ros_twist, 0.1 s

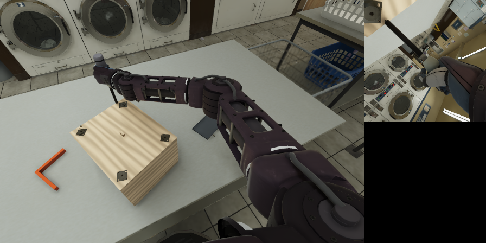R 731 -27 327, 96 -27 -8, 25 96 -13, 0, tips 30 53 86, 17 30 60, 5 28 60, -8 25 56, -17 24 55. Base. Head -26 51. Camera 118 -35 700, 56 -27 -78, -44 -90 0

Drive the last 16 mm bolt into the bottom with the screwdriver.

twist: {linear: {x: 0.000, y: 0.000, z: 0.000}, angular: {x: 0.00, y: 0.00, z: 0.00}}
gripper: {position: 0.000}
thumb: {thumb_x: 0.000, thumb_y: 0.000, thumb_z: 0.000}
index: {index_x: 0.000, index_y: 0.000, index_z: 0.000}
middle: {middle_x: 0.000, middle_y: 0.000, middle_z: 0.000}
ring: {ring_x: 0.000, ring_y: 0.000, ring_z: 0.000}
little: {little_x: 0.000, little_y: 0.000, little_z: 0.000}
cmd_vel: {linear: {x: 0.000, y: 0.000}, angular: {z: 0.00}}
head: {pan: 0.00, tilt: 0.00}
